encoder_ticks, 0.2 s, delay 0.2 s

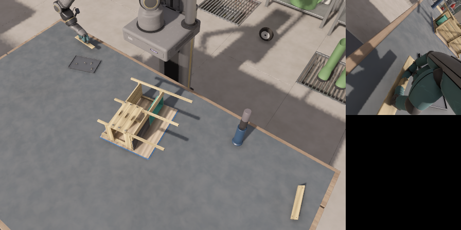R joints 45 64 -26 80 -139 -81 8, 268 -312 27, 0 0 -100, 8 100 0, 6, tips 14 26 90, 15 52 91, 5 38 53. Torso joints 565. Base. Camera 1034 855 1138, -48 -35 -81, -60 80 1
2558,2771,1752,2953,464,1126,2143,6,14,26,90,15,52,91,5,38,53,565,0,0,2048

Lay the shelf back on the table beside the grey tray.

2562,2775,1751,2951,463,1130,2135,0,15,31,89,15,48,89,5,38,53,565,0,0,2048
